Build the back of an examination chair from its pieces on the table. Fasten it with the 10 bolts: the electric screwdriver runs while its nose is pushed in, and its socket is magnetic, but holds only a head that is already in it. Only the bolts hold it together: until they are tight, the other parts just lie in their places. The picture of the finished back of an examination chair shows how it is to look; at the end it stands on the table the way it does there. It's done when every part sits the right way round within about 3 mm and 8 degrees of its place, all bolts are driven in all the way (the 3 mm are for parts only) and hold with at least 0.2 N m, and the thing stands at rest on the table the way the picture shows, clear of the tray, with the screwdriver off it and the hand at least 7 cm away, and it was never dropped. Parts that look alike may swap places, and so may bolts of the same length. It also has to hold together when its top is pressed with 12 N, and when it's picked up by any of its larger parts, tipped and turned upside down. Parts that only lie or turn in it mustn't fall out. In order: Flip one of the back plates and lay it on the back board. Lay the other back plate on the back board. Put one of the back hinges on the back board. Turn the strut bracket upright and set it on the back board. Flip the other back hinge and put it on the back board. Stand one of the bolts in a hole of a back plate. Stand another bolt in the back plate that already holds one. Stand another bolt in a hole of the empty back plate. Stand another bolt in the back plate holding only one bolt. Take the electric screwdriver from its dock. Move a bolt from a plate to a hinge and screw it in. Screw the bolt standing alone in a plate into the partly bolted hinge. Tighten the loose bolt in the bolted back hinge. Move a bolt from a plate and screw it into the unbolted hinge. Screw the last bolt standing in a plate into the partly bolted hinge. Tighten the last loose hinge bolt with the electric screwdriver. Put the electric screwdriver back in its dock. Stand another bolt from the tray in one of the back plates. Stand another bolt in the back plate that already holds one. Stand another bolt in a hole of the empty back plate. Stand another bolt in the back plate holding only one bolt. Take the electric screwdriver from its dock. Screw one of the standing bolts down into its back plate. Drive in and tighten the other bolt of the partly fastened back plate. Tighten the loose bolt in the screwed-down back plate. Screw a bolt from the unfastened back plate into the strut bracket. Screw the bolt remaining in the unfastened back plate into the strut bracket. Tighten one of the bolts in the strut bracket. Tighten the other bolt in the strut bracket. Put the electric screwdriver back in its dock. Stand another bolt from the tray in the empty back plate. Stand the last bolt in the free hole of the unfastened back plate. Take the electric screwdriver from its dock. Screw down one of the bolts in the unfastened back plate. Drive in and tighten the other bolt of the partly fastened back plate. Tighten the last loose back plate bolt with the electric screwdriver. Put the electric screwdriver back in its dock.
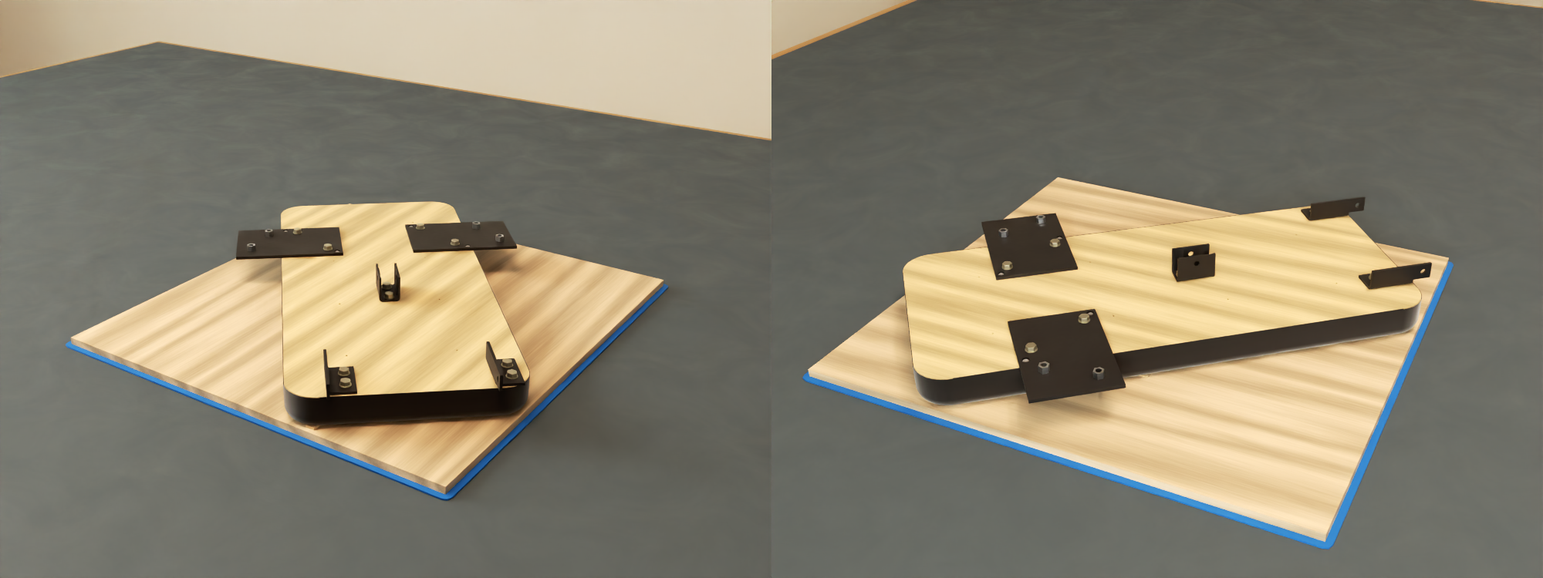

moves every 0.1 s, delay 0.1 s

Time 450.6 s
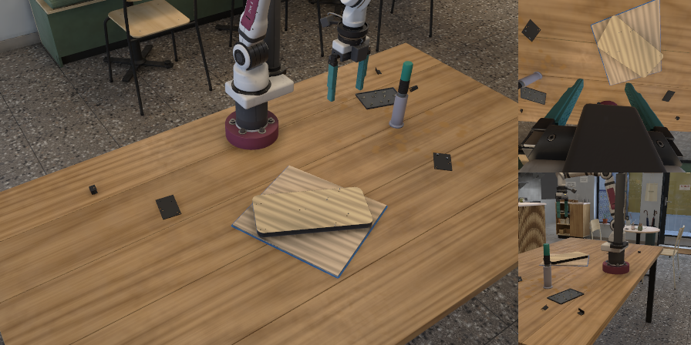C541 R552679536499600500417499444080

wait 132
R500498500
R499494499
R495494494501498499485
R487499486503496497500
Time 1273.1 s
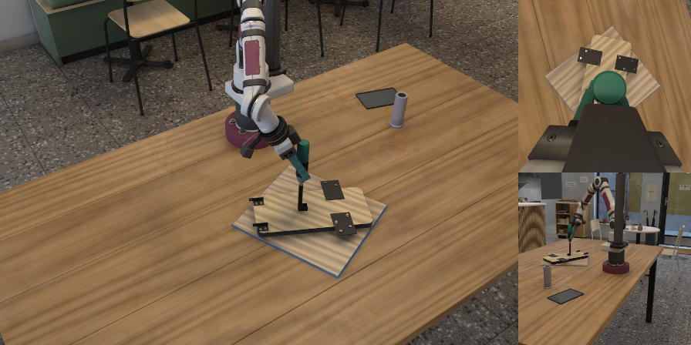C541 R527720507547588509523498403030

hold
hold
R500501500
R501501499
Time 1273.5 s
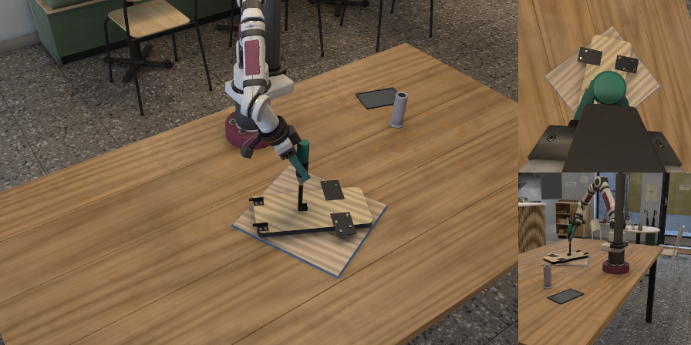C541 R527720507547588509523498403030

R501502499
R500503500
R500503500
hold
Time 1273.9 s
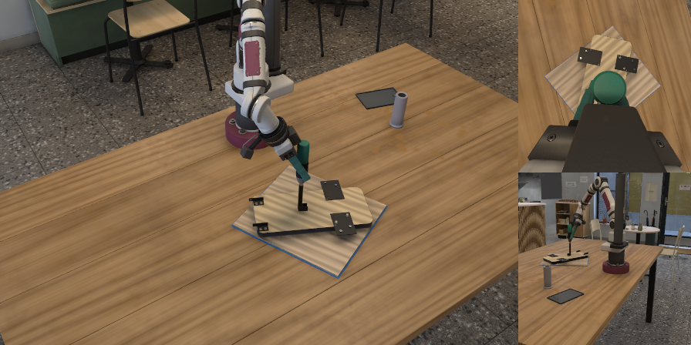C541 R527721507547587510523498403030

hold
hold
hold
hold
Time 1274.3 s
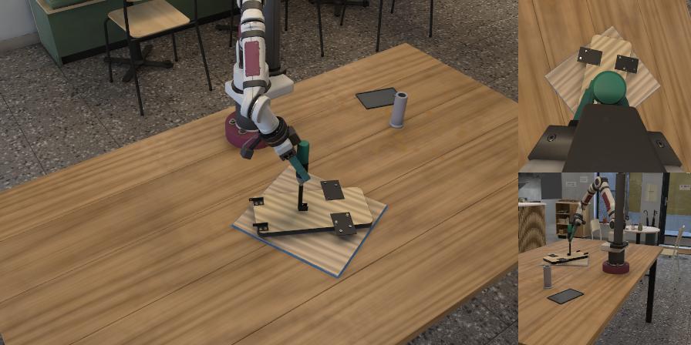C541 R527721507547587510523498403030

hold
hold
hold
hold
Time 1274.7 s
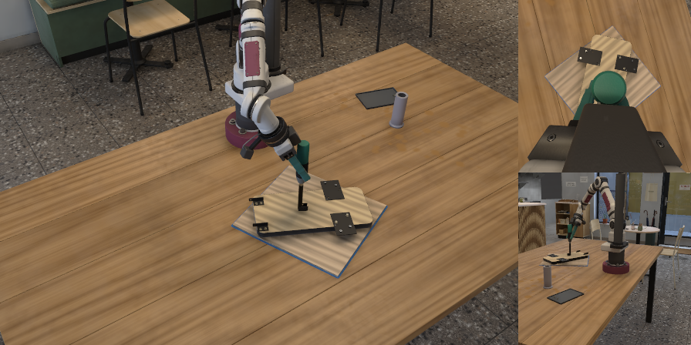C541 R527721507547587510523498403030

hold
hold
R500501500
R500499501
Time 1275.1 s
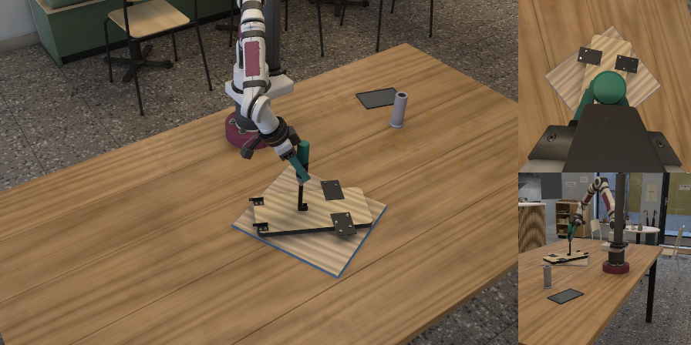C541 R527721507547587510523498403030

hold
R500500500
hold
hold
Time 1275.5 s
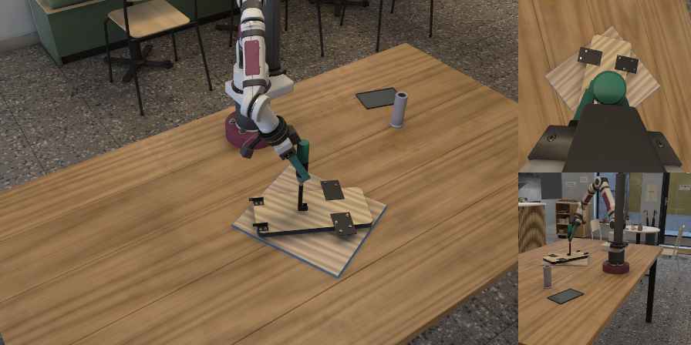C541 R527720507548587510523498403030

hold
hold
hold
hold
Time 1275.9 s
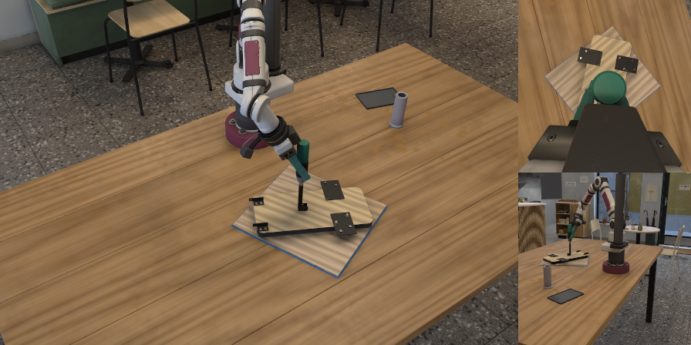C541 R527720507548587510523498403030

hold
hold
hold
hold
hold
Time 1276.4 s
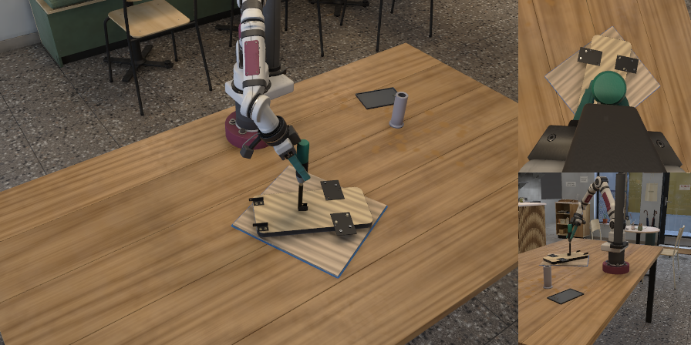C541 R527720507548587510523498403030

hold
hold
hold
hold
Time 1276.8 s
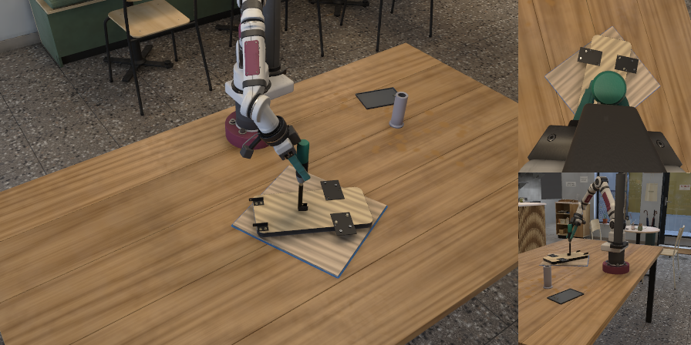C541 R527720507548587510523498403030

hold
hold
hold
hold
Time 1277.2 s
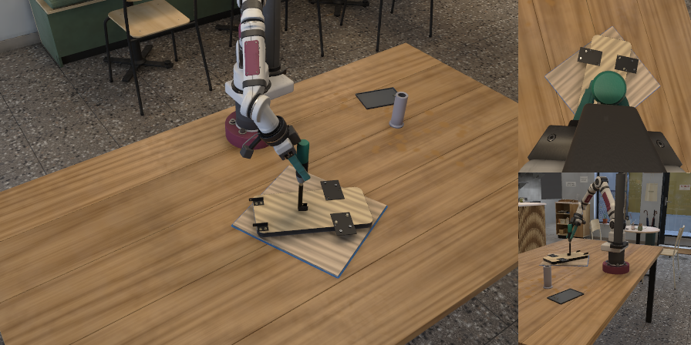C541 R527720507548587510523498403030

hold
hold
hold
R500498500
R500497500
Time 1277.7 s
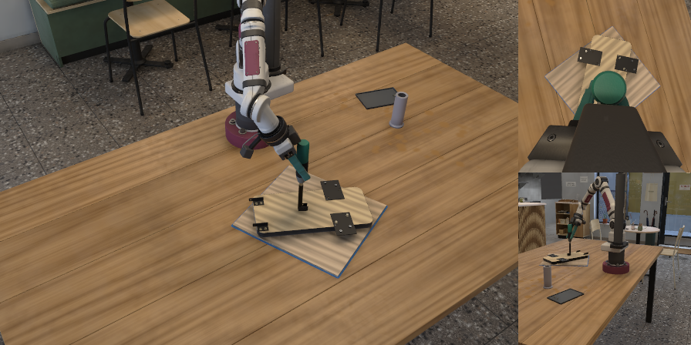C541 R527720507548587510523498403030

R501498499
R502499499
R501500499
R499500498
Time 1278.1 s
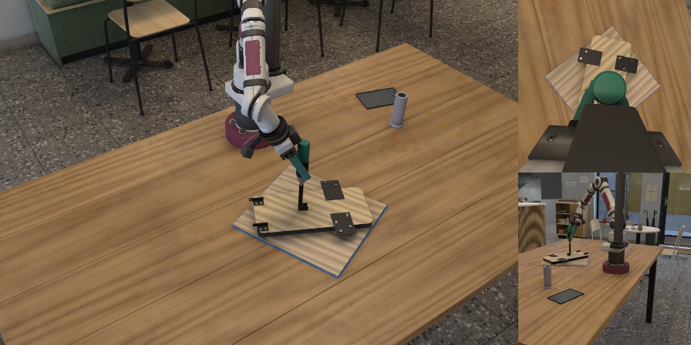C541 R528720507547588510523499403030

R498499499
R498498500
R498498501
R499498502
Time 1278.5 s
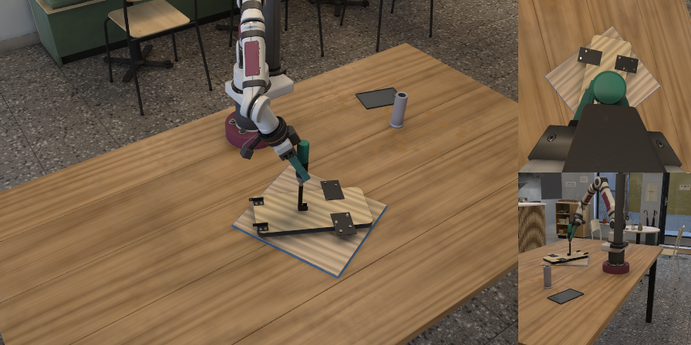C541 R527720507548587510523498403030

R500499502
R502499501
R502499500
R501499498
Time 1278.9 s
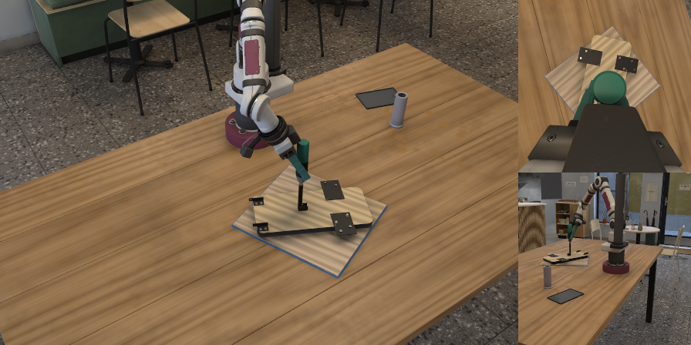C541 R527720507547588509523498403030

R500498498
R499498498
R498498499
R498499500
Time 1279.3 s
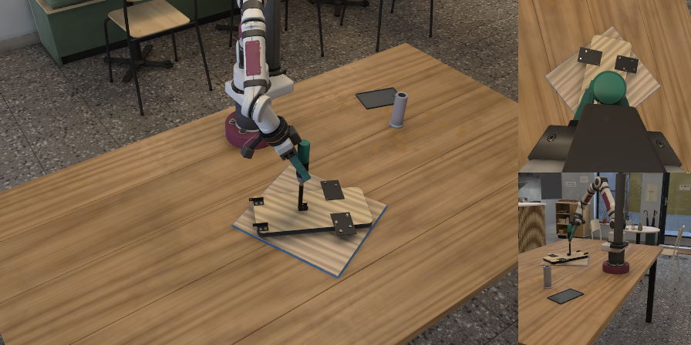C541 R528720507547588510523499403030

R498499501
R499500502
R500500501
R501499501
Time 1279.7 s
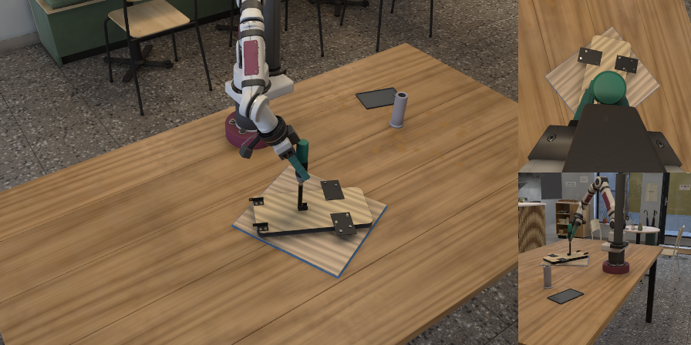C541 R527720507548587509523498403030

R501498500
R501498499
R500498498
R499499498
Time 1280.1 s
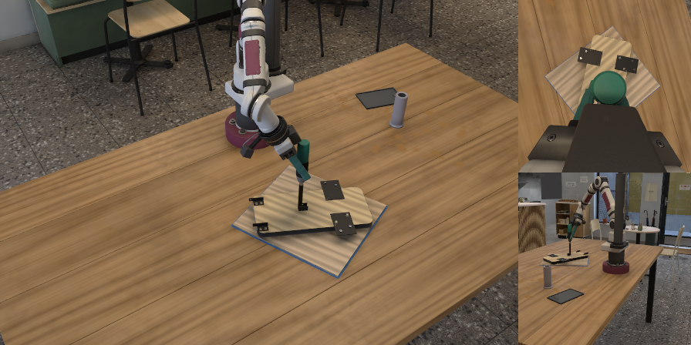C541 R527720507547588510523498403030

hold
R500499500
hold
hold
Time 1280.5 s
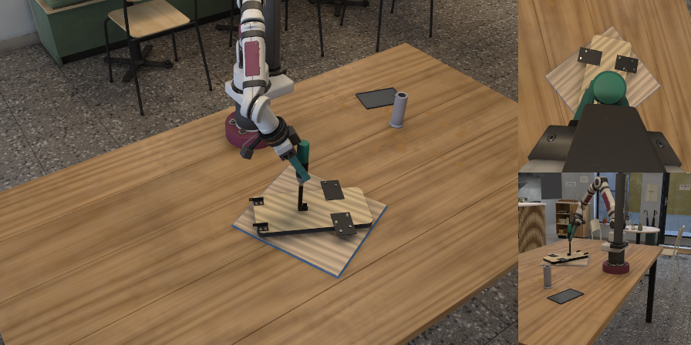C541 R527720507548587510523499403030

hold
hold
hold
hold
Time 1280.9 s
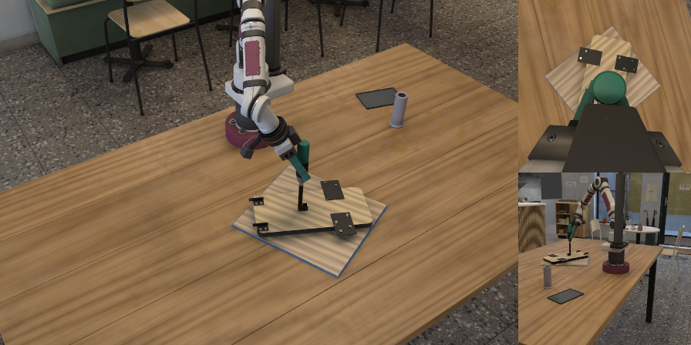C541 R527720507547587510523498403030

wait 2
R499498500
hold
R498498501
R498499502
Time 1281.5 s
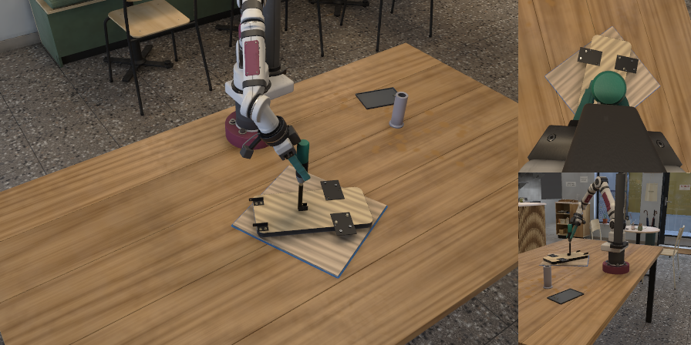C541 R527720507548587510523498403030

R500499502
R501500501
R502500501
R501499500
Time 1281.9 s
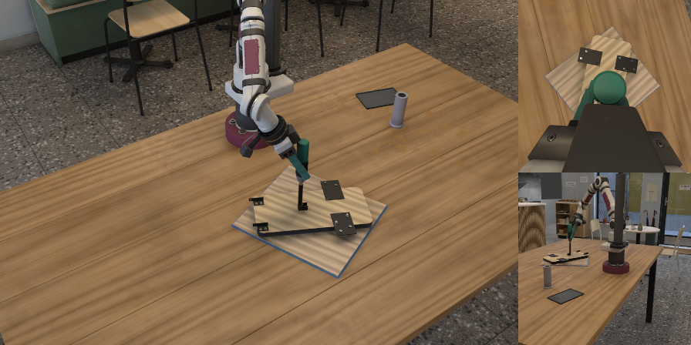C541 R527720507548587509523498403030

R500499499
R500499498
R499498499
hold
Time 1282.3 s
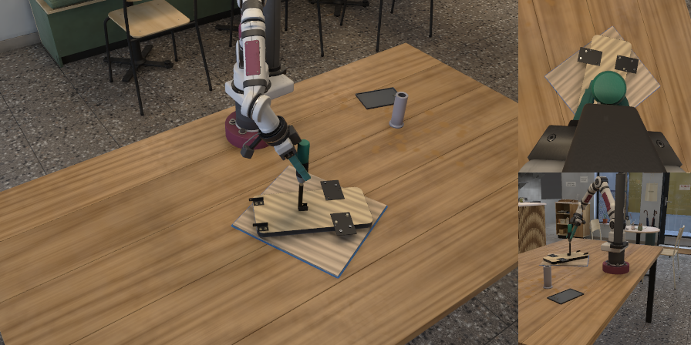C541 R528720507547588510523498403030

R498499500
R499499501
hold
R500500501
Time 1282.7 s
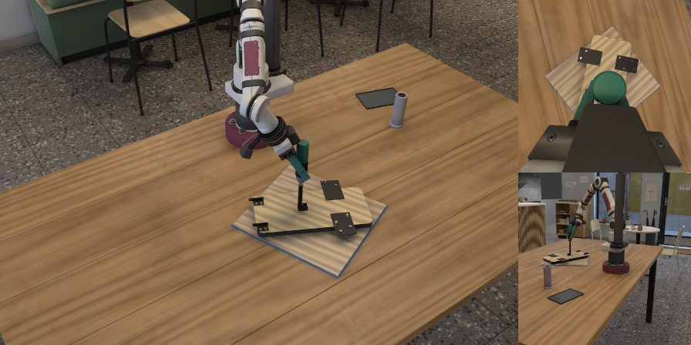C541 R527720507548587510523498403030

R500500500
hold
hold
hold
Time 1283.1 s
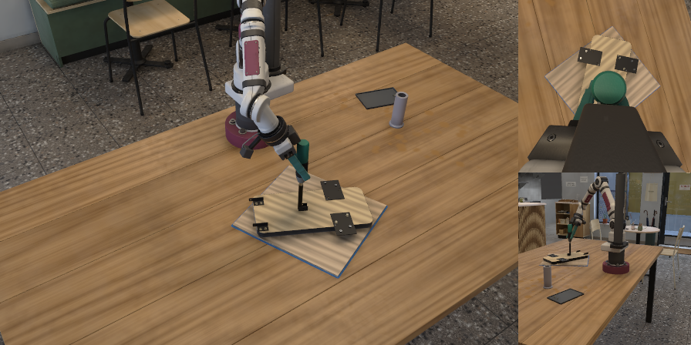C541 R527720507548587510523498403030

hold
hold
hold
hold
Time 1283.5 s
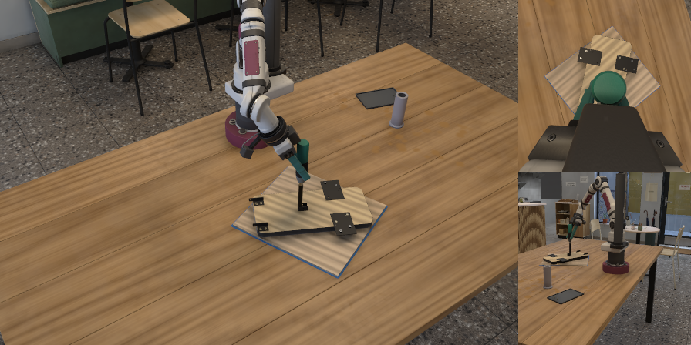C541 R527720507548587510523498403030

hold
hold
hold
R500501499
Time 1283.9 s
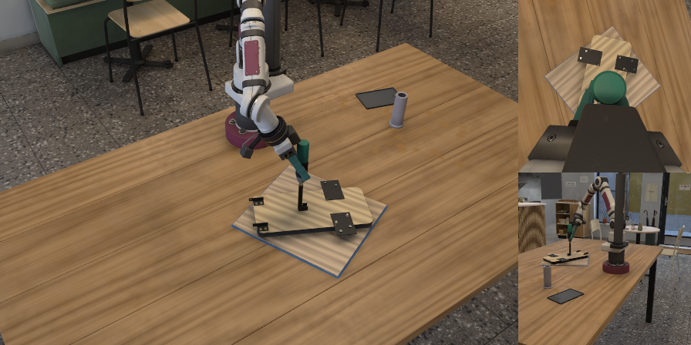C541 R527720507548587510523498403030

R500502499
R500503500
R501504500
hold
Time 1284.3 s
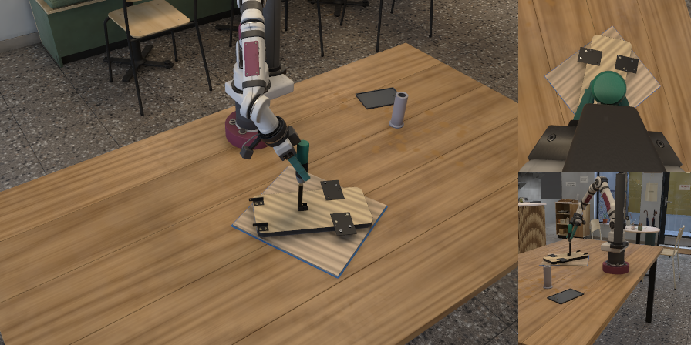C541 R527721507548587510523498403030

hold
hold
hold
hold
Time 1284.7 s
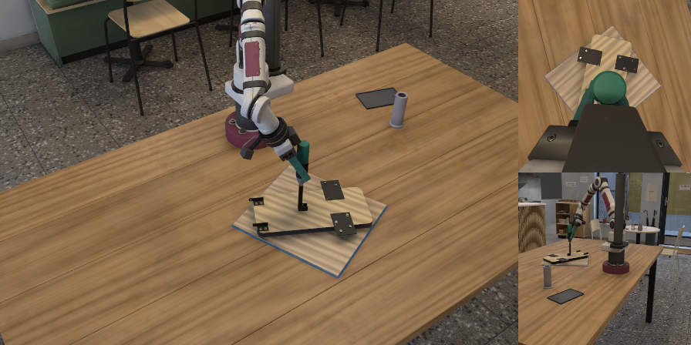C541 R527721507548587510523498403030

hold
hold
hold
hold
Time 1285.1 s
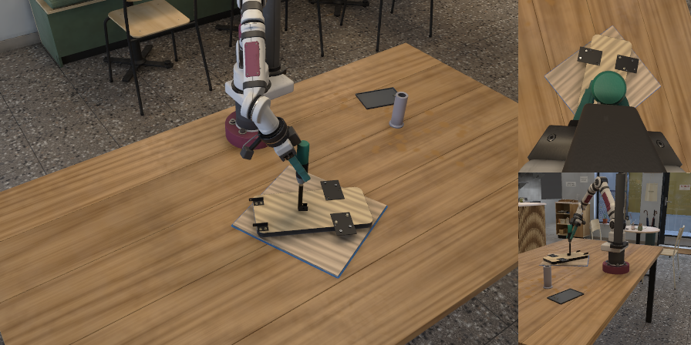C541 R527721507547587510523498403030

hold
hold
R500501500
R500500500
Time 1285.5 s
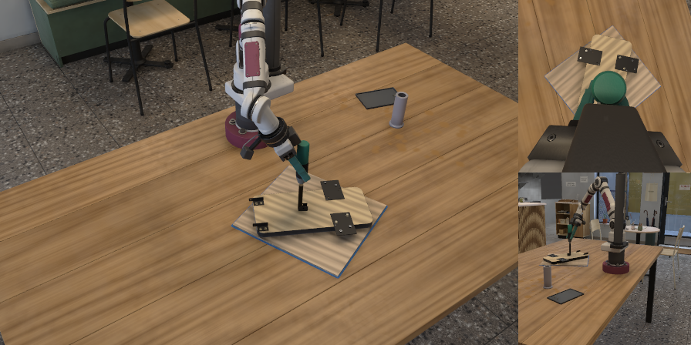C541 R527721507547587510523498403030

R500499500
hold
hold
hold
hold
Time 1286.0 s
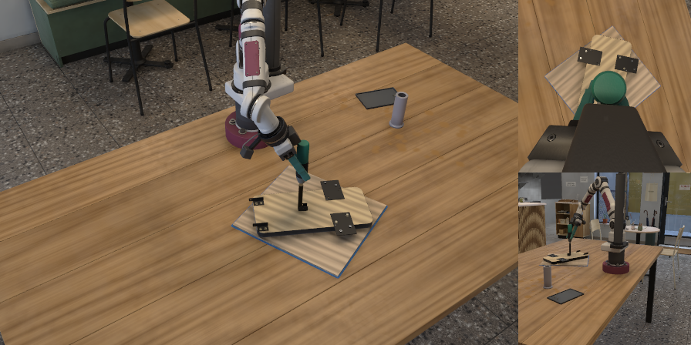C541 R527721507548587510523498403030

hold
hold
hold
hold
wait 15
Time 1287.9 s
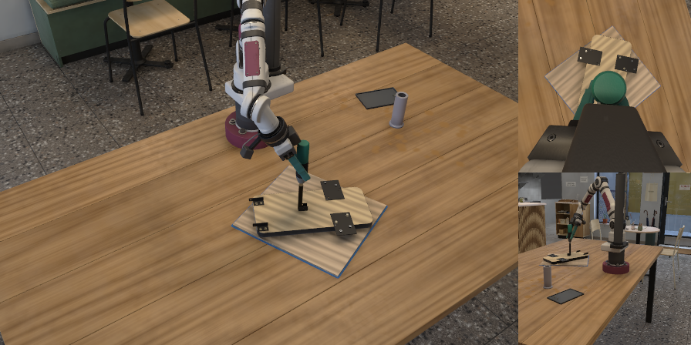C541 R527721507548587510523498403030

hold
hold
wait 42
R500499500
R500497500
